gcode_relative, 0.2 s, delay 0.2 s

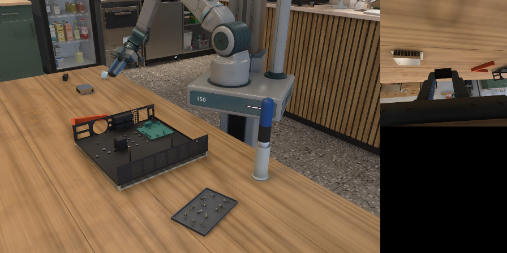R 28 -553 855, 76 -22 -62, 27 96 -1, 30. Base. Camera 1267 363 1304, -83 -36 -43, -40 92 0

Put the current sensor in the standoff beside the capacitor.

G91 G1 X32.9 Y22.8 Z19.2 A1.0 B4.8 C4.8 S0.1
